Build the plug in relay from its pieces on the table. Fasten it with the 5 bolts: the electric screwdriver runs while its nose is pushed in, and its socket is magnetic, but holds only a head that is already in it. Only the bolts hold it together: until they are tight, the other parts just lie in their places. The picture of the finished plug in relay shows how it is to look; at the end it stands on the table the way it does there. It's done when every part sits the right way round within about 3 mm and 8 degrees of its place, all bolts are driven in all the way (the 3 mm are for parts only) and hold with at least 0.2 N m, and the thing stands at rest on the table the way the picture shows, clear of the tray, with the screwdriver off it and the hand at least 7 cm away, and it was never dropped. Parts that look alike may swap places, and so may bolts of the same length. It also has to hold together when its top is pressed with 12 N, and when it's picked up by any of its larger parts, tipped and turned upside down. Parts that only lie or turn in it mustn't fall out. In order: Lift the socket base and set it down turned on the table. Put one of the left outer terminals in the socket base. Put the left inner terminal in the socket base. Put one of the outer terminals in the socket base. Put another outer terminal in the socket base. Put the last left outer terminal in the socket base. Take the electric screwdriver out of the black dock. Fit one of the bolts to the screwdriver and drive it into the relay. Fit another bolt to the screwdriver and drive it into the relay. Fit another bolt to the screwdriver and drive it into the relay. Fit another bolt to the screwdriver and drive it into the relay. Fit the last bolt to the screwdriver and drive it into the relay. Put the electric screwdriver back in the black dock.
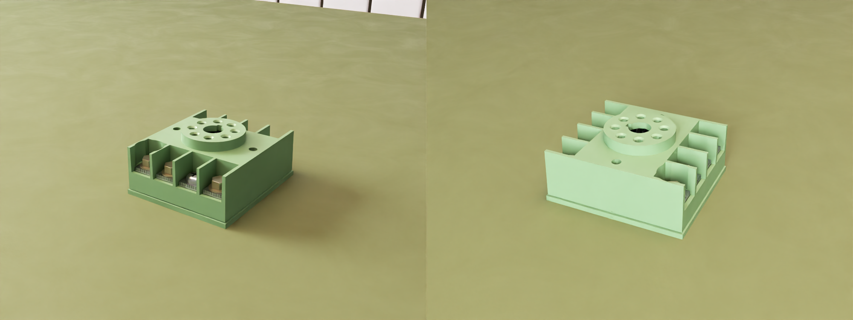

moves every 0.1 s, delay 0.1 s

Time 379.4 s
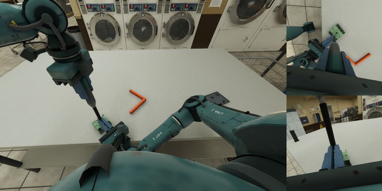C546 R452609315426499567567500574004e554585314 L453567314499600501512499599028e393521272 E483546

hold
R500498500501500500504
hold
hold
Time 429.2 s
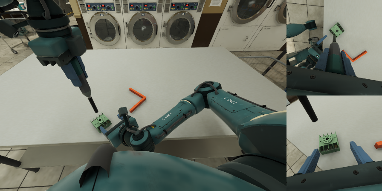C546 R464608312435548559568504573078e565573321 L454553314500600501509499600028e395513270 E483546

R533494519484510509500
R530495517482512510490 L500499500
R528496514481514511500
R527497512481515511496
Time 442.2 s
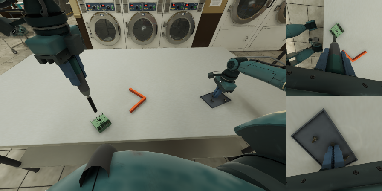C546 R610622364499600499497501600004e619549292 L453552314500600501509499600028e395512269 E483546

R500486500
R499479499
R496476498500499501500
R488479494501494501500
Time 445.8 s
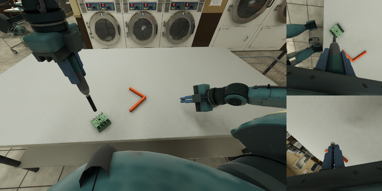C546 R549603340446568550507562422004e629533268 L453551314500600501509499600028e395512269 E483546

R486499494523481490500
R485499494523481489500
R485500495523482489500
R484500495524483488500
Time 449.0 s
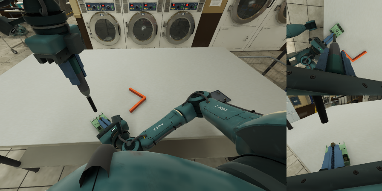C546 R453608314428524565567500574004e556582316 L453552314500600501509499600028e395512269 E483546

hold
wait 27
L500501500
L501508500
L501514500
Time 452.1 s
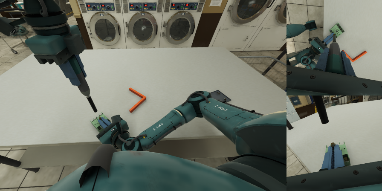C546 R453608314428524565567500575004e556582316 L453552314500600501509499600028e395512269 E483546

L501516500
L501514500
L501511500
L500508499
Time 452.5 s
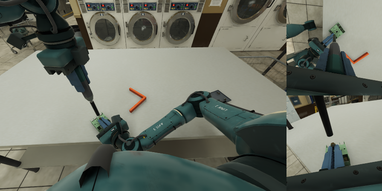C546 R453608314428524565567500575004e556582316 L454559314500600501509499600028e394515270 E483546

L500506500
L500504500
L500503500
L500502500
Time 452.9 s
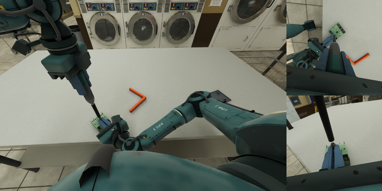C546 R453608314428524565567500575004e556582316 L453562314500600501509499600028e393517270 E483546

L500501500
L500501499
hold
L500500500
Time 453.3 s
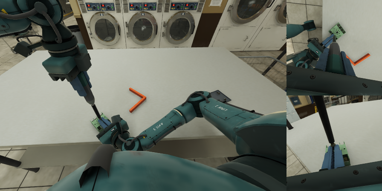C546 R453608314428524565567500575004e556582316 L453563314500600501509499600028e393517270 E483546

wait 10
L501500500
L501501500
hold
hold
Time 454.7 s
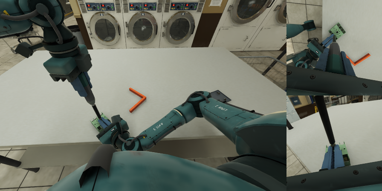C546 R453608314428524565567500575004e556582316 L454564314500600501509499600028e393517270 E483546

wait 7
L500500500
L500502500
L500504499
L500504500
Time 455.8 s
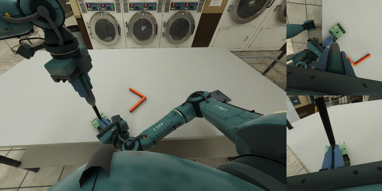C546 R453608314428525565567500575004e556582316 L454564314500600501509499600028e393518271 E483546

L500505500
hold
hold
hold
L500503500
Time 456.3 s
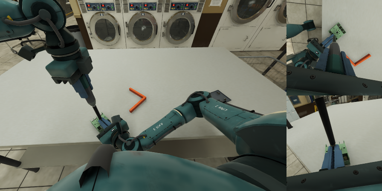C546 R453609314428525565567500575004e556582316 L454565314500600501509499600028e393518271 E483546

L500504500
hold
R500497500
hold
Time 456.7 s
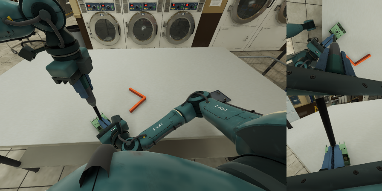C546 R453609315428525565567500574004e556582316 L454566314500600501509499600028e393518271 E483546

L501503499
L501503499
hold
L500503500
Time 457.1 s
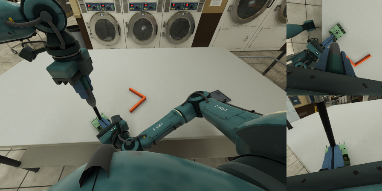C546 R453608314428525565567500575003e556582316 L454566314500600501509499600028e393518271 E483546

L500504500
hold
hold
hold
hold
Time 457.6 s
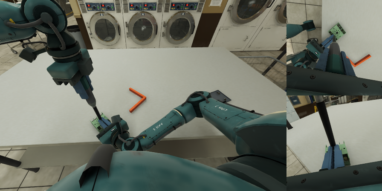C546 R453609314428525565567500574004e556582316 L454566314500600501509499600028e393519271 E483546

L501502500499500500500
Le500514505
hold
hold
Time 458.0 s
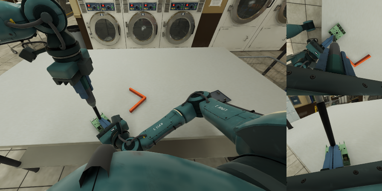C546 R453608314428525565567500575001e556582316 L454566314499600501509499600028e393521271 E483546

L501501499
R500499499501499500540 L501499499
R500499500501500500540
R500499501500500500540
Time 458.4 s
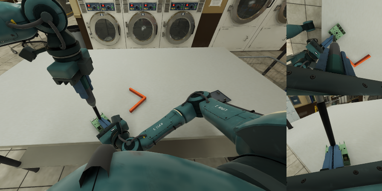C546 R453608314428525564567500575001e556582316 L454566314499600501509499600028e393522272 E483546

R500500501500500500540
R501501501500500500533
hold
hold
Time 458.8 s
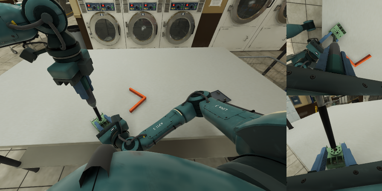C546 R452608315427525564566500575036e556582317 L454567314500600500509500600028e393522272 E483546

hold
hold
hold
hold
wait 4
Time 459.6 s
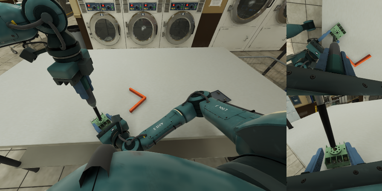C546 R453608315427525564566500575056e556582317 L454566314500600501509499600028e393522272 E483546

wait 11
R500501500500500500528
R500503500
R499508500498500498500 L496499501
R498513501495500495500 L490499502
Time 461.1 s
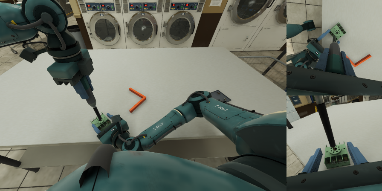C546 R453609315427525564566500575069e556582316 L454566314500600501509499600028e393522272 E483546

R498514501493501492500 L483499504
R498514501491501490500 L480500506
R498513501492500491500 L479503506
R499511501495500494500 L480505506499500500500
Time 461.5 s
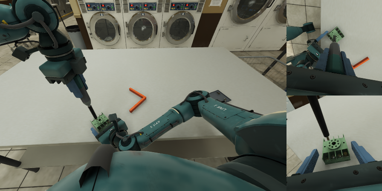C546 R452614315431536562567500574084e554581317 L448566316500600501509500600028e390523269 E483546

R500508499497500497500 L484508505
L492512503
R500501500 L498513501
L500511500
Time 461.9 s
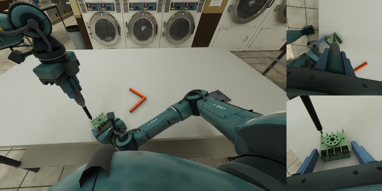C546 R451618315434546559567500574084e553581317 L441570318500600499509501600028e387526267 E483546

L500507499
hold
hold
hold
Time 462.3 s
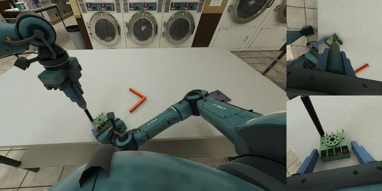C546 R451618315434546559567500574084e553581317 L440574318500600500509501600028e387527267 E483546

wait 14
R500500500500500500460
R500500500500500500460
R500500500500500500460
R500500500500500500460
R500500500500500500490
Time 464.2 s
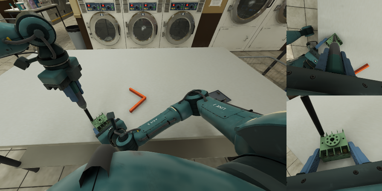C546 R451618315434546559567500574066e553581317 L440574318500600500509500600028e387527267 E483546

R500500500500500500490
R500500500500500500490
R500501500
R501502500
R501503500
R501504499
hold
